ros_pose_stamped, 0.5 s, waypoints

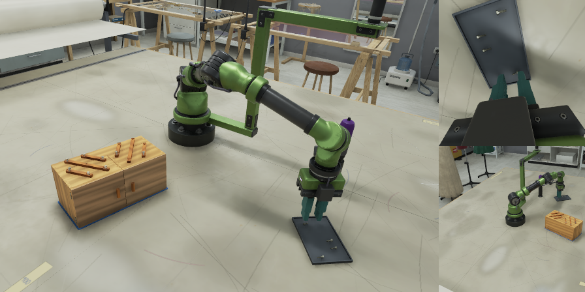R 209 511 802, -1 0 -100, 56 -83 -1, 23. Camera 879 607 1348, -75 -42 -51, -52 85 6
pose: {position: {x: 0.2089, y: 0.5111, z: 0.8023}, orientation: {x: -0.956, y: -0.295, z: 0.007, w: 0.000}}
gripper: {position: 0.0227}

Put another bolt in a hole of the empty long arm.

pose: {position: {x: 0.2086, y: 0.5114, z: 0.8022}, orientation: {x: -0.974, y: -0.078, z: 0.213, w: -0.013}}
gripper: {position: 0.0247}
